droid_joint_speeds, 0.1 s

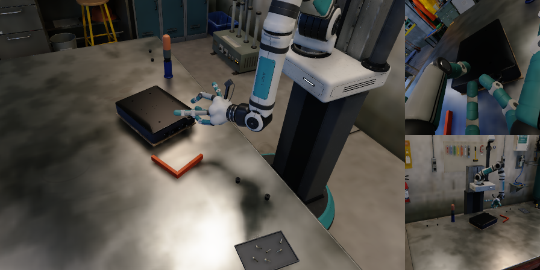R joints -28 50 126 -90 76 -4, 503 -39 149, 48 -85 -24, -11 21 -97, 22, tips 0 -19 147, 112 -36 129, 11 15 147, -11 15 147, -112 -36 130. Torso joints 706. Base. Camera 869 767 773, -34 -68 -65, -91 42 2

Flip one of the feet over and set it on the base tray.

[-0.02, 0.10, -0.04, 0.01, 0.00, 0.06, 0.86, 0.000, 0.000, 0.000, 0.000, 0.000, 0.000, 0.000, 0.000, 0.000, 0.000, 0.000, 0.000, 0.000, 0.000, 0.000, -0.099, 0.000, 0.000, 0.00]
